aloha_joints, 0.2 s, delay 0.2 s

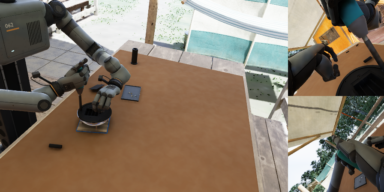R joints 49 68 -70 110 -127 -40 -68, 458 11 1032, -26 92 30, 96 21 18, 0, tips 71 94 78, 24 40 87, 6 34 79, -12 30 73. L joints 34 28 -31 95 95 -46 -46, 588 -61 880, 10 -64 -76, -23 73 -64, 0, tips 17 -34 107, 25 -59 109, 6 -44 75, -13 -40 67. Torso joints 584. Base. Camera 1068 -659 1478, -36 76 -55, 87 49 10
[0.587, 0.495, -0.536, 1.658, 1.661, -0.806, -0.811, 0.01, 0.017, -0.034, 0.107, 0.025, -0.059, 0.109, 0.006, -0.044, 0.075, -0.013, -0.040, 0.067, 0.852, 1.187, -1.221, 1.921, -2.216, -0.693, -1.190, 0.00, 0.071, 0.094, 0.078, 0.024, 0.040, 0.087, 0.006, 0.034, 0.079, -0.012, 0.030, 0.073, 0.584, 0.000, 0.000, 0.000]

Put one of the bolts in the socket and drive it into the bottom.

[0.588, 0.494, -0.536, 1.656, 1.662, -0.807, -0.812, 0.01, 0.017, -0.033, 0.107, 0.025, -0.059, 0.109, 0.006, -0.044, 0.075, -0.013, -0.040, 0.066, 0.849, 1.187, -1.225, 1.917, -2.220, -0.696, -1.190, 0.00, 0.067, 0.095, 0.079, 0.024, 0.040, 0.079, 0.006, 0.035, 0.072, -0.012, 0.030, 0.068, 0.583, 0.000, 0.000, 0.000]
